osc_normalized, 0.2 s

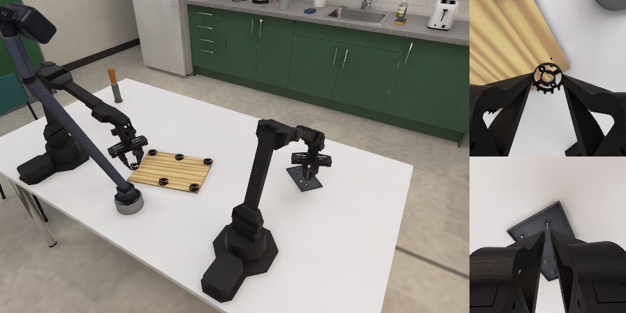R 453 -535 804, -1 1 -100, -41 91 1, 7. L 132 102 826, 0 -1 -100, -94 34 0, 37. Camera -491 -757 1633, 68 40 -62, 52 -86 0

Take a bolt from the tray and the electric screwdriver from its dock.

[-0.001, -0.001, -0.005, 0.000, 0.000, 0.000, 0.78, -0.001, 0.003, -0.005, 0.000, 0.000, 0.000, 0.00]
